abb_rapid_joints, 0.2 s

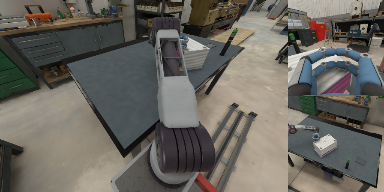R joints 38 60 55 -79 110 -153, 682 -584 198, -88 -48 -2, -48 88 -1, 0, tips 18 -7 130, 18 6 129, -18 8 130, -18 -9 130. Torso joints 226. Base. Camera 311 138 439, 53 -45 -72, -65 -76 0
MoveAbsJ [38.5,59.8,55.2,-79.1,109.9,-152.7], vmax, fine, tool0;
g_MoveTo 0.0;
Set_thumb [18.3,-6.7,129.8];
Set_index [18.4,5.6,129.4];
Set_middle [-18.4,7.8,130.3];
Set_ring [-18.4,-8.7,130.0];
Set_torso [225.8];
Set_base [0.0,0.0,0.0];

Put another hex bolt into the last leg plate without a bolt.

MoveAbsJ [38.5,59.6,55.6,-78.8,109.7,-151.9], vmax, fine, tool0;
Set_thumb [18.3,-6.8,129.6];
Set_index [18.4,4.3,128.7];
Set_middle [-18.4,4.3,128.4];
Set_ring [-18.4,-5.8,128.3];
Set_base [0.0,-0.1,0.0];
